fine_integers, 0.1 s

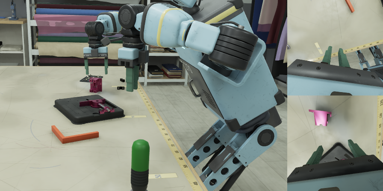R 491 -319 123, -4 8 -100, -98 18 6, 81. L 409 339 222, 0 -1 -100, -52 -85 1, 22. Base. Camera 554 1347 488, -17 -95 -28, -99 17 4
49132,-31882,12338,-19971,23974,1430,8125,40948,33887,22235,30185,-8467,53,2183,0,0,0

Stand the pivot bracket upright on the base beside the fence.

48869,-36714,11639,-18155,25666,707,8125,40939,33902,22226,30191,-8466,50,2183,-1,0,0
